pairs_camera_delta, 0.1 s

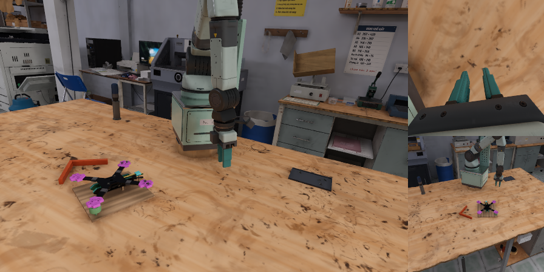R 71 86 826, 4 91 41, 31 38 -87, 30. Camera 1220, 7 -93 -37

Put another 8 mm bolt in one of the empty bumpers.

position x=+29 y=+4 z=+5 rotation rx=+0.9 ry=-8.4 rz=-4.5
